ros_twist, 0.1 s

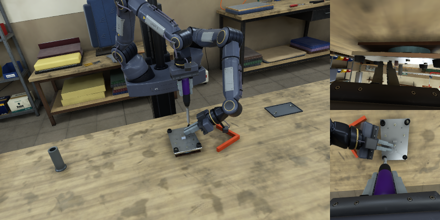R 481 5 216, 0 0 -100, 0 -100 0, 32. L 529 -17 48, -30 -81 -50, 94 -34 -1, 8. Base. Camera 1398 -246 688, -85 14 -50, 23 97 -12

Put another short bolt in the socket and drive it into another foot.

right_twist: {linear: {x: -0.003, y: 0.002, z: -0.002}, angular: {x: 0.00, y: 0.00, z: 0.00}}
right_gripper: {position: 0.000}
left_twist: {linear: {x: 0.002, y: -0.003, z: -0.017}, angular: {x: 0.00, y: 0.00, z: 0.00}}
left_gripper: {position: 0.009}
cmd_vel: {linear: {x: 0.000, y: 0.000}, angular: {z: 0.00}}
